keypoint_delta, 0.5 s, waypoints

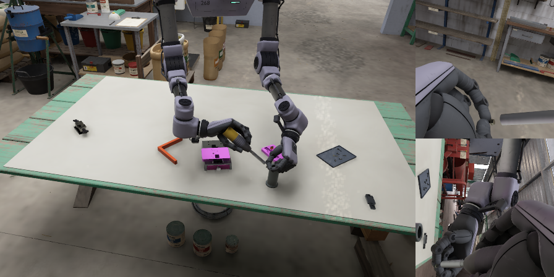R 134 625 846, 72 42 -56, 70 -40 60, 26, tips 15 25 124, 22 66 126, 5 66 124, -12 59 122, -31 61 109. L 224 704 807, -70 67 -26, -29 7 95, 0, tips 15 -41 108, 21 -51 109, 5 -45 64, -12 -42 57, -28 -40 52. Base. Camera 827, 1 58 82, 100 -1 0

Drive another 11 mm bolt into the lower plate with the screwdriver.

R500499500511494508490506490t506539483i498474489m499487495r500500500l499501500 L500500499t501498499i500503498m500500500r500501501l500501500 B488468641
